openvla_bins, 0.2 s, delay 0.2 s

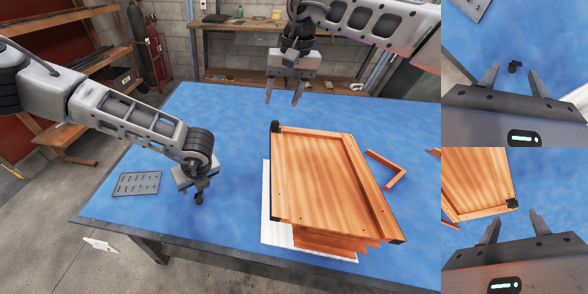R 166 -128 478, 0 71 71, -98 -13 13, 60. L -73 110 508, -13 53 84, 86 -35 36, 61. Base. Head 0 45. Camera 1280, 0 -71 -71

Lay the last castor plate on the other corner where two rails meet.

128 128 128 128 128 128 140 128 128 128 129 128 128 141 128 128 128 128 128
